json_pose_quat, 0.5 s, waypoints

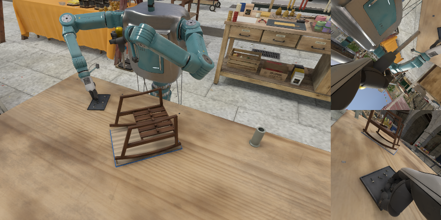R 469 -185 3, -13 12 -98, 69 73 0, 1, tips 18 35 106, 18 59 108, 6 43 74. L 480 -5 399, 35 -93 -11, 93 34 10, 0, tips 36 -63 103, 20 -36 71, 6 -35 70. Base. Camera 1086 590 678, -68 -34 -65, -46 89 1
{"right": {"position": [0.469, -0.185, 0.003], "rotation": [0.082, -0.368, -0.926, -0.033], "gripper": 0.001, "thumb": [0.018, 0.035, 0.106], "index": [0.018, 0.059, 0.108], "middle": [0.006, 0.043, 0.074]}, "left": {"position": [0.480, -0.005, 0.399], "rotation": [0.567, 0.453, 0.592, -0.351], "gripper": 0.000, "thumb": [0.036, -0.063, 0.103], "index": [0.020, -0.036, 0.071], "middle": [0.006, -0.035, 0.070]}, "base": [0.000, 0.000, 0.000]}

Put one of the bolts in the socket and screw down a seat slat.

{"right": {"position": [0.470, -0.185, -0.002], "gripper": 0.002}, "left": {"position": [0.480, -0.005, 0.400], "rotation": [0.566, 0.453, 0.593, -0.350], "thumb": [0.034, -0.065, 0.102], "index": [0.022, -0.047, 0.056], "middle": [0.005, -0.047, 0.057]}}
